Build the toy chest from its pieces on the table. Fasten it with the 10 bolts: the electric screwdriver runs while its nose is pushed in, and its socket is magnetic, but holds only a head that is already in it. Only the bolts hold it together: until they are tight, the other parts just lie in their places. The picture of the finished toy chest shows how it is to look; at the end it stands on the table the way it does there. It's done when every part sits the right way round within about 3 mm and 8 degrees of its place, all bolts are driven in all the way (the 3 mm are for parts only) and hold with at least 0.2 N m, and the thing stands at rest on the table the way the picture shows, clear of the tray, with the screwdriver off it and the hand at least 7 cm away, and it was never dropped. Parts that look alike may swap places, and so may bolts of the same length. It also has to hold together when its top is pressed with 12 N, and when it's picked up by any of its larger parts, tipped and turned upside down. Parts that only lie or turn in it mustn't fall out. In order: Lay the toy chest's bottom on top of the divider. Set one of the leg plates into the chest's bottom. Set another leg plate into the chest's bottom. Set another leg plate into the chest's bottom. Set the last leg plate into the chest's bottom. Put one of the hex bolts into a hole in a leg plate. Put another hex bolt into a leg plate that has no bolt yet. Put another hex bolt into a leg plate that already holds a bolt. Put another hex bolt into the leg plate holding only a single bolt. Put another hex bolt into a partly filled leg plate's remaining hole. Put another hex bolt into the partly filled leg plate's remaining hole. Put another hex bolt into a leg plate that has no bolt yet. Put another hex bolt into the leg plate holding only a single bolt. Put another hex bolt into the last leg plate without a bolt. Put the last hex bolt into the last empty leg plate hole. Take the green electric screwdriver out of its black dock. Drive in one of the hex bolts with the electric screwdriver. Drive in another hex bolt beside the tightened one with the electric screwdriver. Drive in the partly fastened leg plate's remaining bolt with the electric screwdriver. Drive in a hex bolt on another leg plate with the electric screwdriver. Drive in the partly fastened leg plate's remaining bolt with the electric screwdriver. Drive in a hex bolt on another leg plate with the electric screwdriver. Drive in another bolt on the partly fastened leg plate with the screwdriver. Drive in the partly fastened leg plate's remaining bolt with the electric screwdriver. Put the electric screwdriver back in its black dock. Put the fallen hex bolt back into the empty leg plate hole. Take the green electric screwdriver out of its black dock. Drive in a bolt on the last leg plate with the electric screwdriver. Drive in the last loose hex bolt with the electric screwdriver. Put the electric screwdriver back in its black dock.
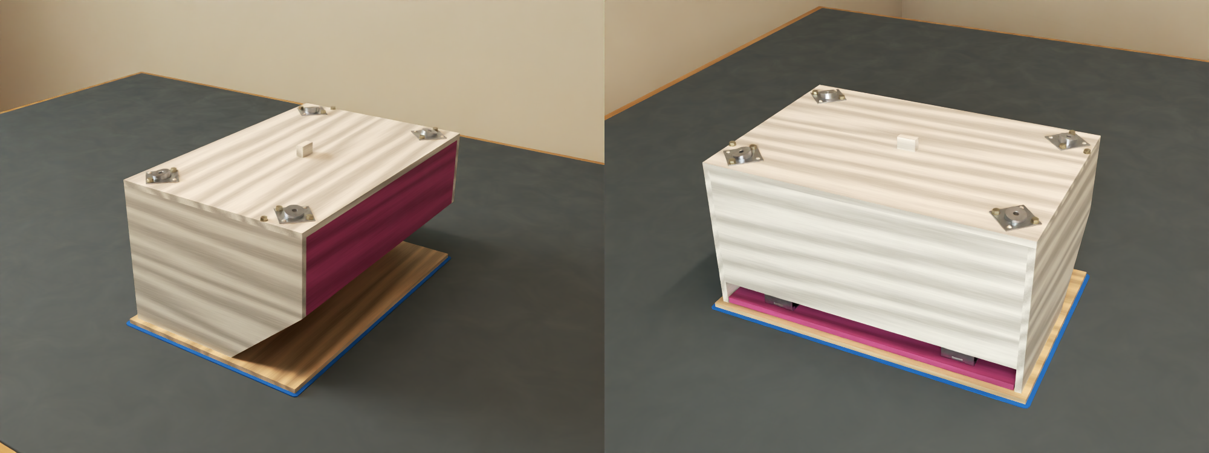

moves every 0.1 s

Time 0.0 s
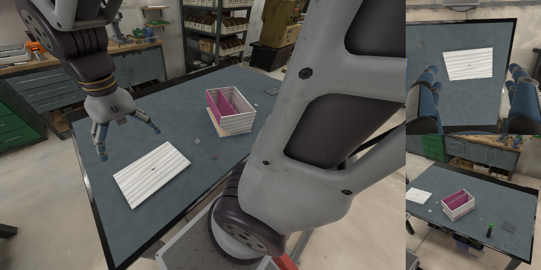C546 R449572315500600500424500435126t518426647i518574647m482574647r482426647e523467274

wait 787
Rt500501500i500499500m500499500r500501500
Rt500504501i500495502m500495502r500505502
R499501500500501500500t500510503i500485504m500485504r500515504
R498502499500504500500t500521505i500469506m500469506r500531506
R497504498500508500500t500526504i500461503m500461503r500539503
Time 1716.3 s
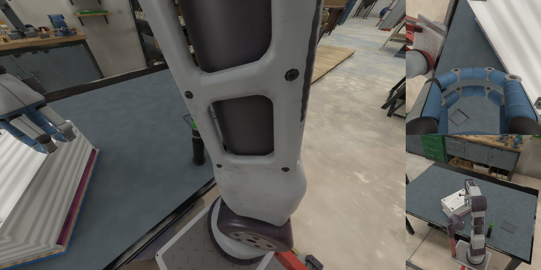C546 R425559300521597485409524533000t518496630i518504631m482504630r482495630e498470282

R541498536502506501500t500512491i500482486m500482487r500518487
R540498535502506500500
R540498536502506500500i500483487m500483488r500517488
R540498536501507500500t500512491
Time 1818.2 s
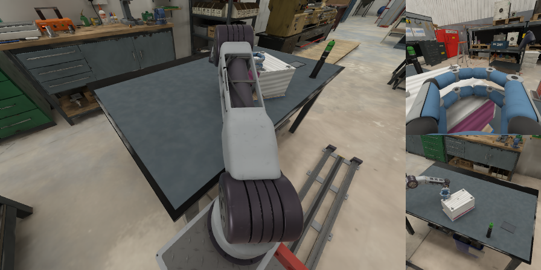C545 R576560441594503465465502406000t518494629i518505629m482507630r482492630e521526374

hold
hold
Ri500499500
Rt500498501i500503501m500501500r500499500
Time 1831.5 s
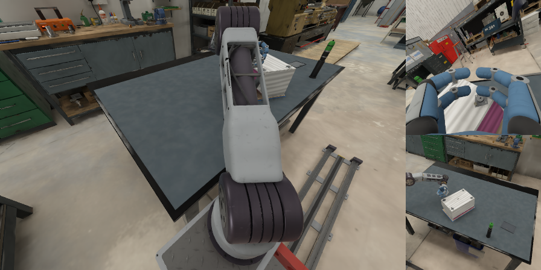C545 R574552434590515460458552425008t518488631i518512630m482512630r482487631e521516368

R495498486535510494500
R495500487534512493500
R495501488534513493500
R495502489534513493500
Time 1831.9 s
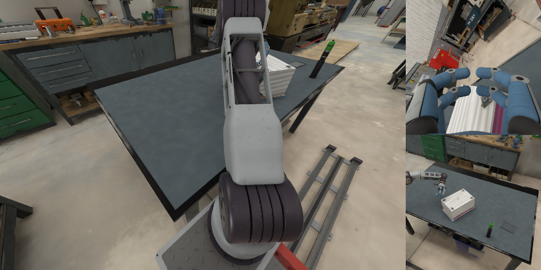C545 R572552429586527456456583465008t518488631i518512630m482512630r482487631e521510365

R495502490533514493500r500501500
R495503492532515492500
R496503493532516492500
R496503494532517492500t500501500
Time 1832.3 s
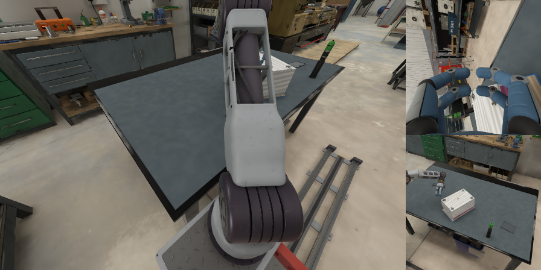C545 R569553425580539455464592514008t518488631i518512630m482512630r482488631e522506362

R496503496532518492500
R496503498531518492500
R497502499530519492500
R498503501530520492500
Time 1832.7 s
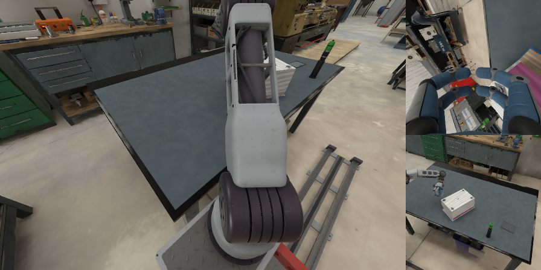C545 R568555424574550454483579559007t518489630i518512630m482512630r482488631e523504360

R498503502529521492500
R498503503529522492500i500499500m500499500
R499502504528522492500
R500501505527523492500
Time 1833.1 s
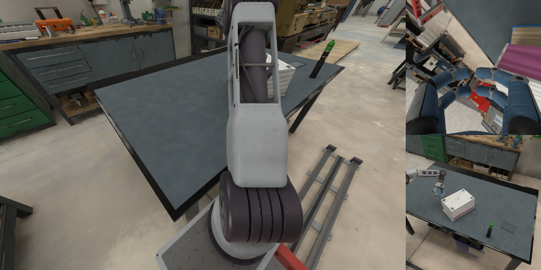C545 R567556425566560456513549586007t518489631i518512630m482512630r482488631e525503360

R501501505527524493500
R502501506526525493500
R503500507526525493500
R503501509525526493500
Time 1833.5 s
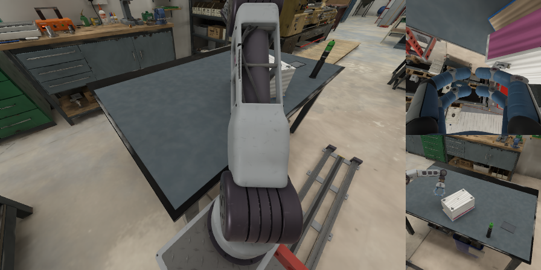C545 R567557428558570458547514587006t518489631i518511630m482511630r482488631e527504360

R504499509524527493500
R504500510523527493500
R505499509523527494500
R506498509523528494500
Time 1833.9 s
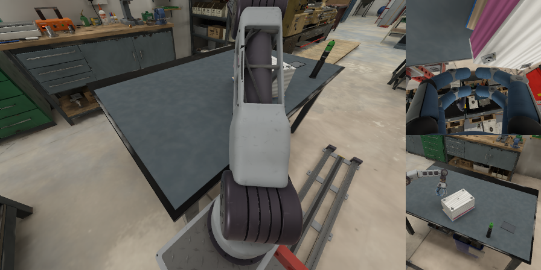C545 R568557431550578462576483563006t518489631i518511630m482511630r482488631e531505361

R507497509522529495500
R507498510521530495500r500501500
R508498510520531495500
R507499510519531496500
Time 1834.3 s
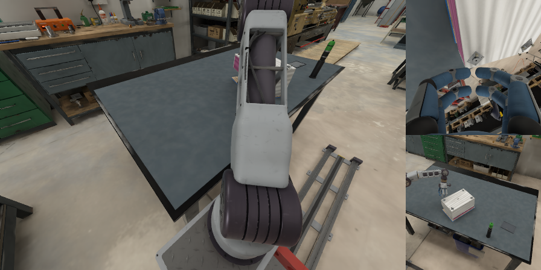C545 R571556435541585467591464519006t518489631i518511630m482511630r482489631e535508362

R507498510518531496500
R508498509518531497500
R508499509517532497500
R508498508517533498500
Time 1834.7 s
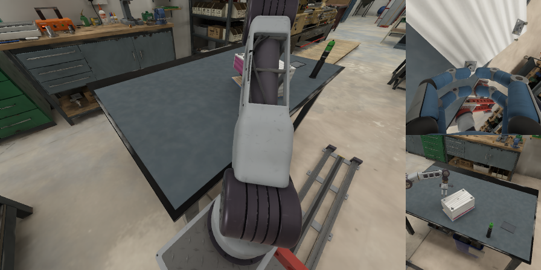C545 R574555439531591474587461469006t518489631i518511630m482511630r482489631e539510364

R509499509516533498500
R509498508515533499500
R508500509514533499500
R507500508514534500500
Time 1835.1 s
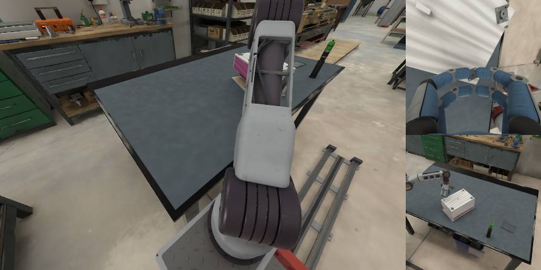C545 R577555443522596481562471427006t518489631i518511630m482511630r482489631e543513365

R506501508513532501500
R506500506511528501500
R504501505508521501500
R502501503504513501500
